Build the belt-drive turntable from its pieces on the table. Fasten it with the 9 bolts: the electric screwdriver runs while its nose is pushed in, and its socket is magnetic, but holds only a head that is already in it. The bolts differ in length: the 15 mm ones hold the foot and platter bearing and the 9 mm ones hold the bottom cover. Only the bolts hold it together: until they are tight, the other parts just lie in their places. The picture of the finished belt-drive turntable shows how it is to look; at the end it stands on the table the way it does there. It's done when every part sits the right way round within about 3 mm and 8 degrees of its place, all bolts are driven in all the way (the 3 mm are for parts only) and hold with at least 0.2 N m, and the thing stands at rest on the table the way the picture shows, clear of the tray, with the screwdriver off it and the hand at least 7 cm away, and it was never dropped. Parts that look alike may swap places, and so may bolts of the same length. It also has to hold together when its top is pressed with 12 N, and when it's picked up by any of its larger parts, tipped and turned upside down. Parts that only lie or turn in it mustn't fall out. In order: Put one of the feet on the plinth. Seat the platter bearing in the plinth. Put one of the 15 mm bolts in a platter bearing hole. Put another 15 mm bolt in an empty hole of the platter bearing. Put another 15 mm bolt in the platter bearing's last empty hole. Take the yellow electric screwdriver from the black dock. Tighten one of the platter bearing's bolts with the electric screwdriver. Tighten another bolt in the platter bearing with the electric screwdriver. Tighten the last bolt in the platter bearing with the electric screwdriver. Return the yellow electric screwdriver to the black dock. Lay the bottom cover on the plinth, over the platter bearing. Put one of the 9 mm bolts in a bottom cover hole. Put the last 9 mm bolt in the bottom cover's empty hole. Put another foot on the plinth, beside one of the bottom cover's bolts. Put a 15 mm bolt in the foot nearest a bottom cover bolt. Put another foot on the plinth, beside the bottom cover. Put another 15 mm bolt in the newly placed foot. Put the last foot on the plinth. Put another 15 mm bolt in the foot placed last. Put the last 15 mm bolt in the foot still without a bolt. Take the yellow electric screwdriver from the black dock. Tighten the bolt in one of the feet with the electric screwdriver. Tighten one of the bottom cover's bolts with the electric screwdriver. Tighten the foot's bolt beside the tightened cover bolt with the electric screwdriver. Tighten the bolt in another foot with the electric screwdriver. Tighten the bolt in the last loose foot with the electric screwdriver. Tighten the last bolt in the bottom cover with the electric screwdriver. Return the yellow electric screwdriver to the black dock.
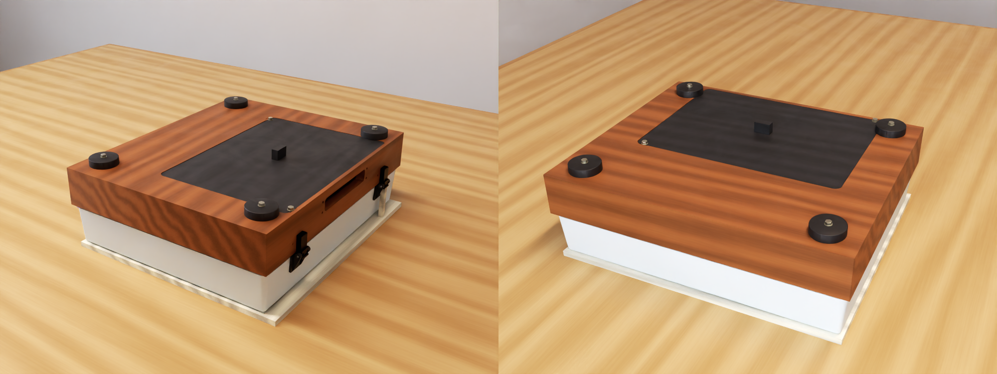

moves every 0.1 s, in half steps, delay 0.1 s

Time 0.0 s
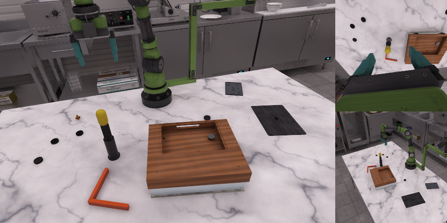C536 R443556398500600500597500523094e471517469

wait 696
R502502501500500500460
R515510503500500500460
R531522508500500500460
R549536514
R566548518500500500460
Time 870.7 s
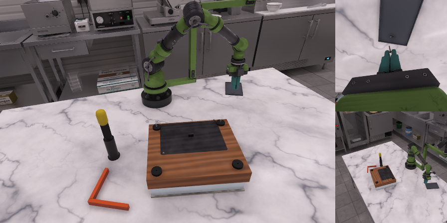C536 R583633481501600493599499513006e522534459

R470474402474516498500
R471476400473516500500
R471476400472516502500
R471476400472516502500
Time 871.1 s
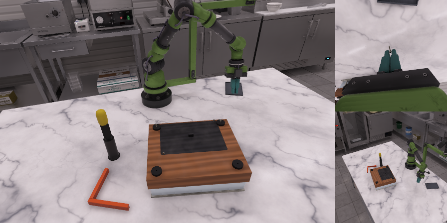C536 R576628460501597475600499501006e513528460

R473478401470516503500
R473480401470518503500
R475478402470518503500
R476478404469516505500
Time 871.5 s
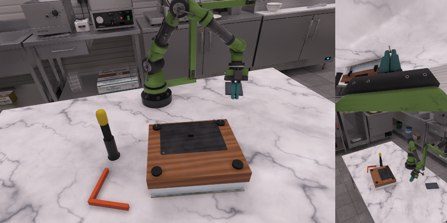C536 R570623439495590456599500488006e510526461

R479478403470516508500
R477480402471518506500
R473480401470518508500
R474478400470516508500e518518479
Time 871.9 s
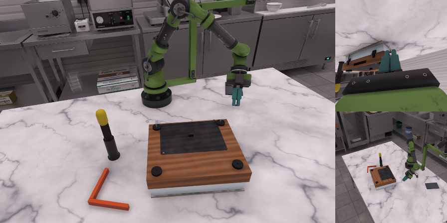C536 R566619421486580441597500478006e512527460

R479476400471516509500
R477480399472518512500
R477482402472516512500
R477482402472516512500
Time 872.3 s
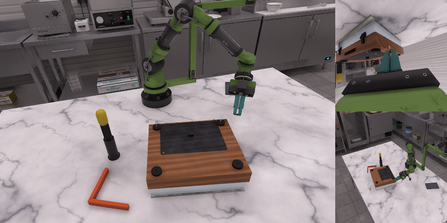C536 R560615399473564428594500465006e516532456

R477480402473516513500
R476480401473516513500
R476482401473516513500
R474486400474516516500
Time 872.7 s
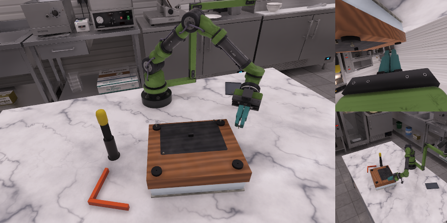C536 R555611378459546422589501454006e523540450

R473490401475516517500
R475494405475514517500
R477502416477510515500
R481514437483504513500
